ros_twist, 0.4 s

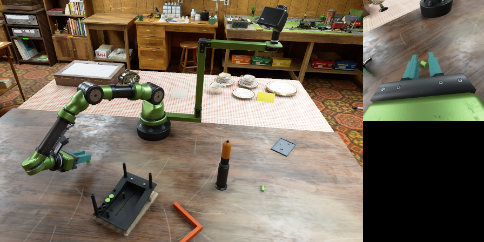R 272 -237 805, -80 39 -46, 44 90 0, 28. Camera 1036 231 1515, -83 -7 -55, -10 99 2

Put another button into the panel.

twist: {linear: {x: 0.003, y: 0.007, z: 0.003}, angular: {x: 0.01, y: 0.06, z: 0.72}}
gripper: {position: 0.028}
